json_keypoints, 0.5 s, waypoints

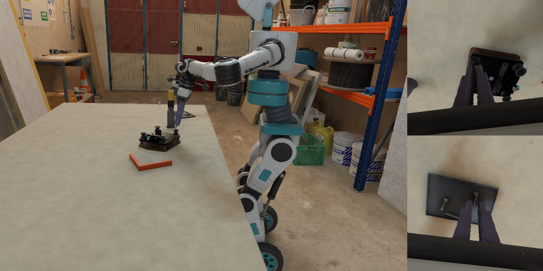R 544 -254 31, 0 0 -100, 71 -70 0, 13. L 439 259 100, 22 0 -97, -5 100 -1, 7. Base. Camera 131 1553 491, 13 -94 -32, -99 -15 4
{"right": {"points": [544.3, -254.1, 150.6, 532.5, -242.8, 30.6, 555.8, -265.8, 30.6]}, "left": {"points": [412.4, 258.7, 216.5, 438.7, 272.6, 99.4, 440.1, 245.5, 99.7]}, "base": [0.0, 0.0, 0.000]}

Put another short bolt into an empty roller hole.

{"right": {"points": [545.0, -251.6, 134.5, 533.5, -240.3, 14.4, 556.8, -263.3, 14.5]}, "left": {"points": [409.7, 258.3, 211.6, 436.5, 268.7, 94.7, 437.6, 248.6, 94.9]}, "base": [-0.1, 0.0, 0.000]}
